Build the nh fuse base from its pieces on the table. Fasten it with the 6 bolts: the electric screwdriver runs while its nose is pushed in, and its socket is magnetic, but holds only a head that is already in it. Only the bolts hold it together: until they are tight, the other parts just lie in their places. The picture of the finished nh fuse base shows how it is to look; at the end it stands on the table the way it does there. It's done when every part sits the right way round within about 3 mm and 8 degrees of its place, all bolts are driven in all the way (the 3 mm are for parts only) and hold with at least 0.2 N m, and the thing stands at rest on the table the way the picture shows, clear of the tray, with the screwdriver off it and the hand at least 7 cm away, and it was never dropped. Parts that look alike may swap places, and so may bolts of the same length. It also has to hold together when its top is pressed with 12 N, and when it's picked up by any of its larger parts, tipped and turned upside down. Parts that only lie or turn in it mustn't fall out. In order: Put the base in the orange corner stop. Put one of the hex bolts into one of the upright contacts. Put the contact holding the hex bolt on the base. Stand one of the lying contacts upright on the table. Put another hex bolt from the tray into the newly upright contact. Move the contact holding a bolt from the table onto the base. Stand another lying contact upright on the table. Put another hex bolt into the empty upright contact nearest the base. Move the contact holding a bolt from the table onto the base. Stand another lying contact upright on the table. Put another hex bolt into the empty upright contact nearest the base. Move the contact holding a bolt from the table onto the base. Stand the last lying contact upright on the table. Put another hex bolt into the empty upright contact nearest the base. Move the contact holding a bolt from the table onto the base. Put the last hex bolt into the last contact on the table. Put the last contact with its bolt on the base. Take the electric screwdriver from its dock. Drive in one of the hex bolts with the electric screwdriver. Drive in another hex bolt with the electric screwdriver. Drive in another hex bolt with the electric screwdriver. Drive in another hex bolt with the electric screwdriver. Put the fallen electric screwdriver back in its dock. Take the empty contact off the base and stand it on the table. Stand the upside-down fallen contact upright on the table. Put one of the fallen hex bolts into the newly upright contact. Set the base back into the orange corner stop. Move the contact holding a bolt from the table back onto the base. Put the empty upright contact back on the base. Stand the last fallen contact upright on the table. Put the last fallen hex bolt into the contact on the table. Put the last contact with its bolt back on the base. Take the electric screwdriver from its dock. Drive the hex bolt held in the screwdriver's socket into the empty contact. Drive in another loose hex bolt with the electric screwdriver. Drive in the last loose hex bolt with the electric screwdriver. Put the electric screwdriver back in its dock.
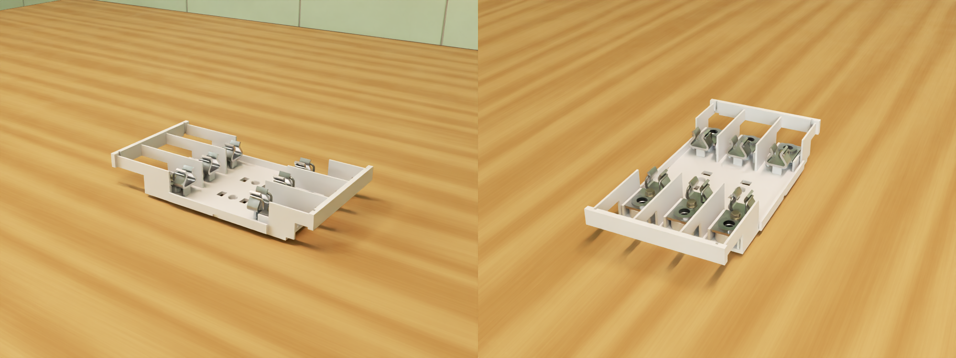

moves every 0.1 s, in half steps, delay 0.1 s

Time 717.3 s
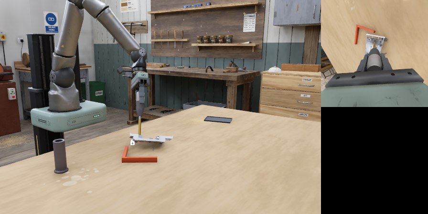C513 R479565555505589454462544581035e411449580

R500500500
hold
hold
hold
